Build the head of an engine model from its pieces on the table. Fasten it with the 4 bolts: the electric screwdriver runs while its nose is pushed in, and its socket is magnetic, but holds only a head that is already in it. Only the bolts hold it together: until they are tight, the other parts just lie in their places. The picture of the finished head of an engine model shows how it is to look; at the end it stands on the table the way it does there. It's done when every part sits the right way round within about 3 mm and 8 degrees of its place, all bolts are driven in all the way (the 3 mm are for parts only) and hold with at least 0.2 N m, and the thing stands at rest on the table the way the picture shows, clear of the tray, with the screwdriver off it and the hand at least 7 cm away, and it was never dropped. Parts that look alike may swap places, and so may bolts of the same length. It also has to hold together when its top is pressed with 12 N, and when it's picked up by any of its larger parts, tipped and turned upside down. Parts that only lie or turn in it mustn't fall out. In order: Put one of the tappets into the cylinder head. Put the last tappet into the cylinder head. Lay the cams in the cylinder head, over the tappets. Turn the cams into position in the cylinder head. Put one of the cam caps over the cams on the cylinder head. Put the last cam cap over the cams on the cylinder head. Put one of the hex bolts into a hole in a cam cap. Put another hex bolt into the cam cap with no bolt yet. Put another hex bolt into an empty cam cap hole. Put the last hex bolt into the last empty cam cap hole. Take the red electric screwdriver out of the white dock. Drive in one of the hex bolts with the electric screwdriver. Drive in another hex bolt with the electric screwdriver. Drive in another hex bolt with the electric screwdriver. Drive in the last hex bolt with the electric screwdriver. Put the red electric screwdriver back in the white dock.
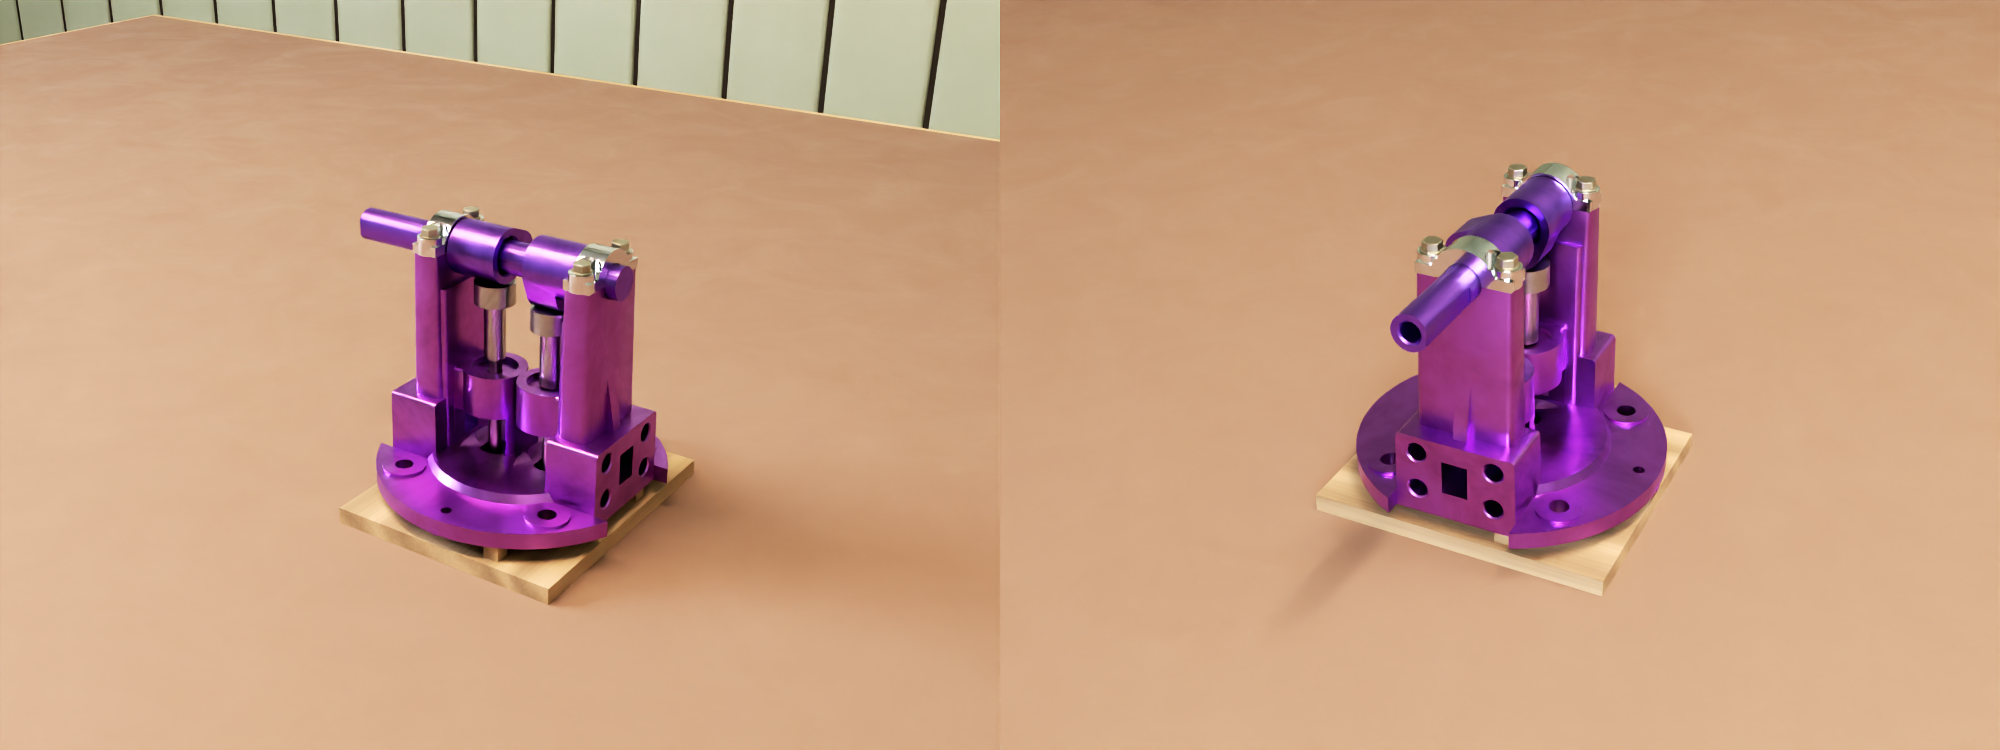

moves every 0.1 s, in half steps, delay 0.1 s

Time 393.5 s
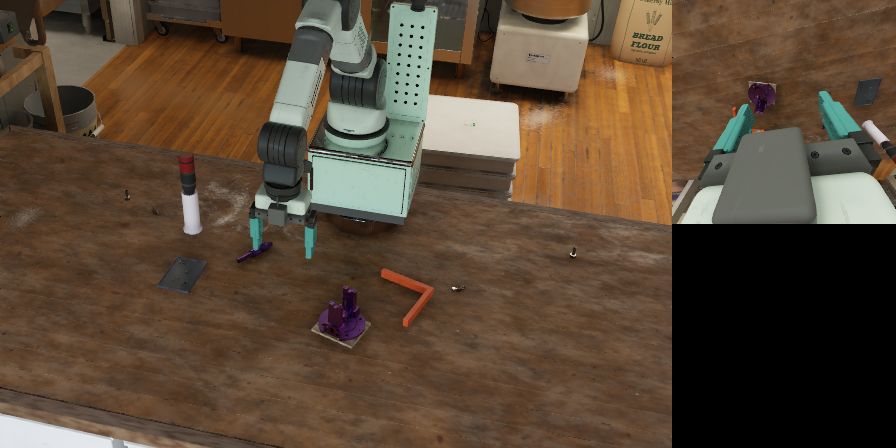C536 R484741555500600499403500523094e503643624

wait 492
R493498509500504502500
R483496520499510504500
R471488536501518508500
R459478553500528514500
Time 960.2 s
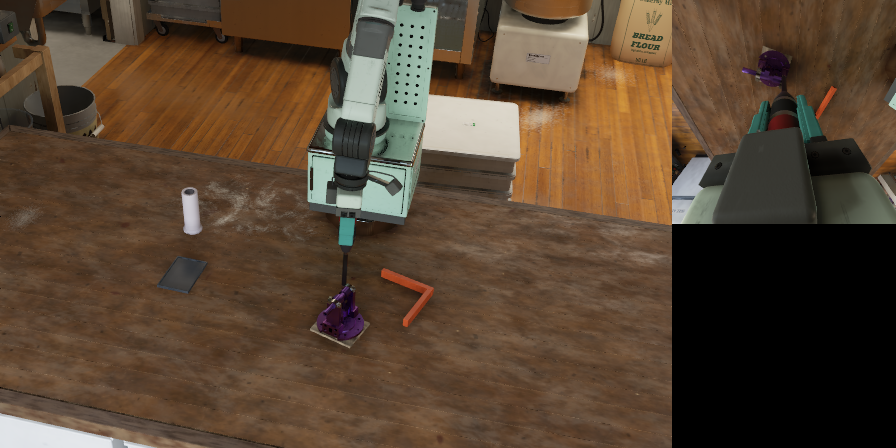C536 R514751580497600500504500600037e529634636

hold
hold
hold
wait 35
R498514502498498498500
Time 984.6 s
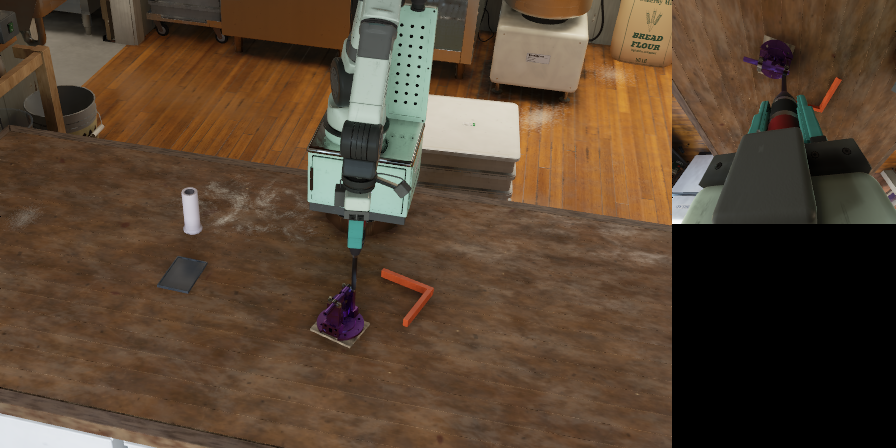C536 R519751577499600500506500600037e529635635

hold
hold
R498514500
hold
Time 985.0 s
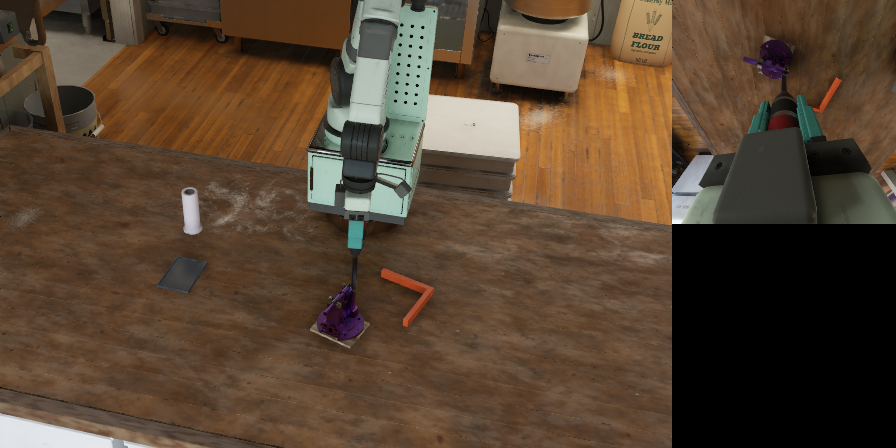C536 R519751577499600500506500600037e529635635

hold
R500514500
hold
hold
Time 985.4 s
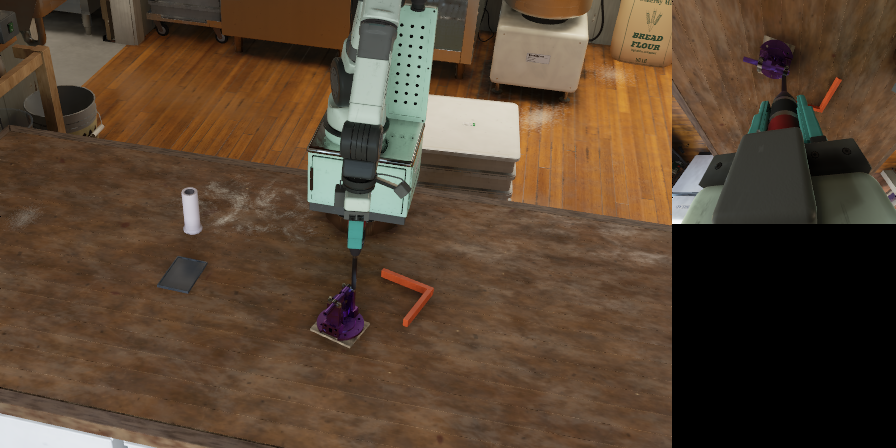C536 R519751577499600500506500600037e529635635

R498516500
hold
R500514500
hold
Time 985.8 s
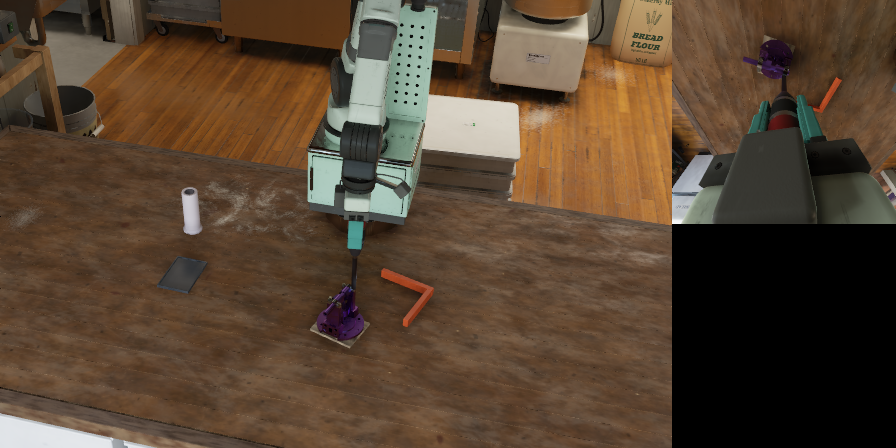C536 R519751577499600500506500600037e529635634

hold
R498514500
hold
hold
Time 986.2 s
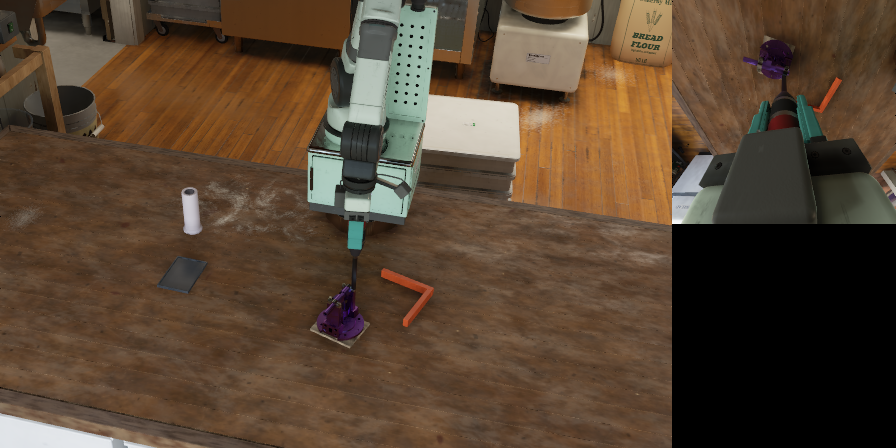C536 R519751577499600500506500600037e529635634

R500516500
hold
hold
hold
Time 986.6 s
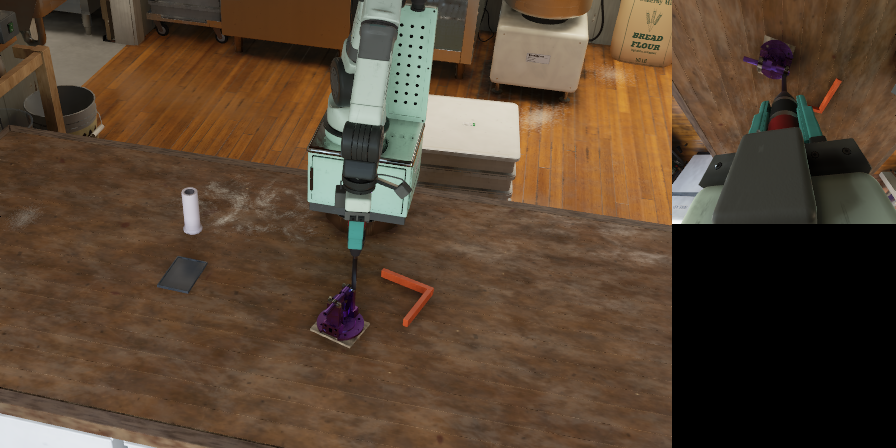C536 R519751577498600500505500600036e529635634

R500514500
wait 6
R500516500
hold
hold
R500514500
hold
hold
hold
hold
Re511508491
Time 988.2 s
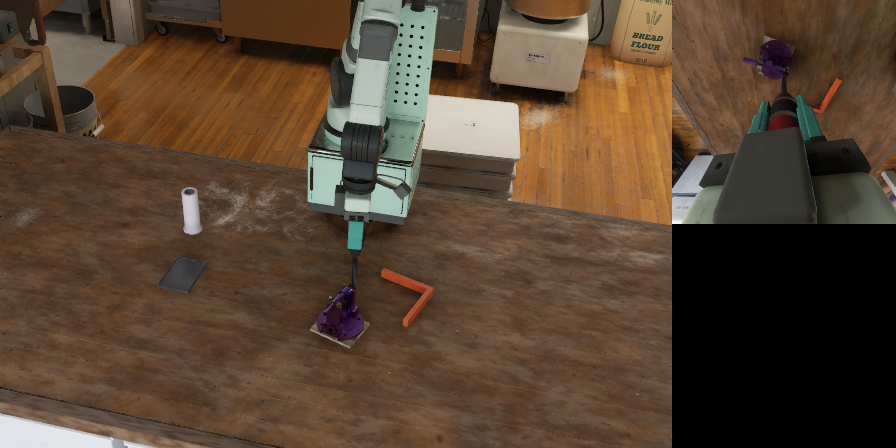C536 R519751577498600500506500600036e529635634

hold
hold
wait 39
R507510495503500506500
R513506492506500513500
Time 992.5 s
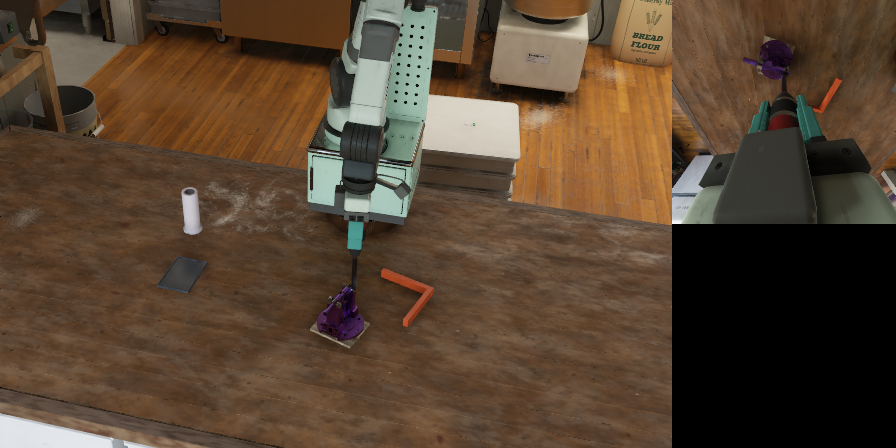C536 R519751577498600500507500600036e531635634

R518506486510500517500
R522506487510500519500
R524508485511500522500
R524508485511500522500
